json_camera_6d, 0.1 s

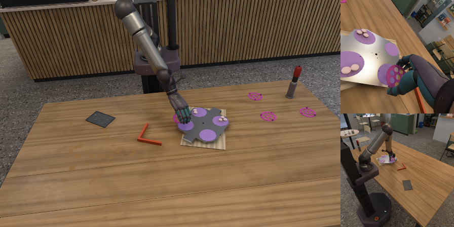R 63 14 1248, 7 78 62, 60 47 -65, 79, tips 15 0 125, 21 93 125, 4 96 125, -13 93 122, -28 91 109. Base. Camera 877, -4 -78 -62
{"arm": {"position": [0.063, 0.014, 1.248], "rotation": [0.795, -0.420, 0.438, 0.603, 0.465, -0.648], "gripper": 0.079, "thumb": [0.015, 0.000, 0.125], "index": [0.021, 0.093, 0.125], "middle": [0.004, 0.096, 0.125], "ring": [-0.013, 0.093, 0.122], "little": [-0.028, 0.091, 0.109]}, "base": [0.000, 0.000, 0.000]}

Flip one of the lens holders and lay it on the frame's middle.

{"arm": {"position": [0.124, 0.012, 1.257], "rotation": [0.672, -0.501, 0.546, 0.737, 0.381, -0.558], "gripper": 0.064, "thumb": [0.015, 0.007, 0.125], "index": [0.021, 0.091, 0.126], "middle": [0.004, 0.092, 0.125], "ring": [-0.012, 0.092, 0.122], "little": [-0.028, 0.091, 0.108]}, "base": [0.000, 0.000, 0.000]}
